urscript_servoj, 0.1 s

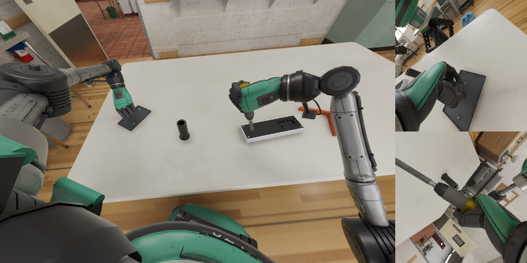R joints 40 19 -27 113 77 -75 -132, 493 51 230, 67 70 -26, -73 57 -38, 0, tips 36 63 103, 20 36 70, 6 35 69, -9 32 63, -22 32 59. L joints 91 53 -115 36 -55 105 17, 429 517 28, -3 -2 -100, 78 62 -4, 0, tips 18 -40 106, 19 -53 108, 7 -43 71, -10 -41 63, -21 -40 57. Torso joints 217. Base. Head 20 46. Camera 142 28 496, 53 24 -81, 34 -94 -5
servoj([0.6990, 0.3276, -0.4656, 1.9708, 1.3373, -1.3171, -2.3098]) # right
rq_move(255) # right
set_thumb([0.036, 0.063, 0.103]) # right
set_index([0.020, 0.036, 0.070]) # right
set_middle([0.006, 0.035, 0.069]) # right
set_ring([-0.009, 0.032, 0.063]) # right
set_little([-0.022, 0.032, 0.059]) # right
servoj([1.5837, 0.9305, -2.0079, 0.6277, -0.9578, 1.8395, 0.2945]) # left
rq_move(255) # left
set_thumb([0.018, -0.040, 0.106]) # left
set_index([0.019, -0.053, 0.108]) # left
set_middle([0.007, -0.043, 0.071]) # left
set_ring([-0.010, -0.041, 0.063]) # left
set_little([-0.021, -0.040, 0.057]) # left
set_torso([0.217])
set_base([0.000, 0.000, 0.0000])
set_head([0.3475, 0.8030])

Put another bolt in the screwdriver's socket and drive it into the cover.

servoj([0.7035, 0.3281, -0.4672, 1.9712, 1.3361, -1.3219, -2.3023]) # right
set_thumb([0.035, 0.065, 0.102]) # right
set_index([0.022, 0.044, 0.056]) # right
set_middle([0.005, 0.045, 0.057]) # right
set_ring([-0.009, 0.044, 0.054]) # right
set_little([-0.022, 0.039, 0.048]) # right
servoj([1.5984, 1.0168, -1.9782, 0.7145, -0.9002, 1.8001, 0.4626]) # left
set_thumb([0.018, -0.041, 0.105]) # left
set_index([0.019, -0.051, 0.107]) # left
set_middle([0.006, -0.043, 0.071]) # left
set_little([-0.022, -0.040, 0.056]) # left
